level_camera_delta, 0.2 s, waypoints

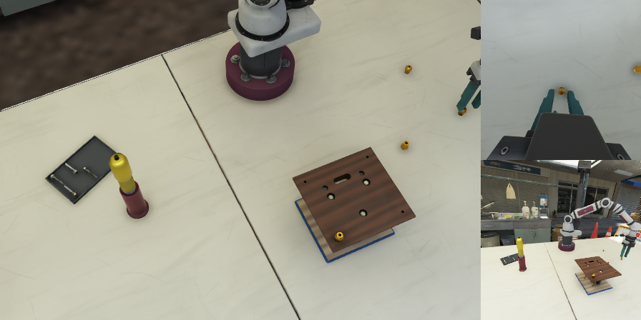R 530 961 693, 0 100 0, -98 0 -18, 26. Camera 1005, 0 87 49, 100 0 0

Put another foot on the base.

R501505500500500500500
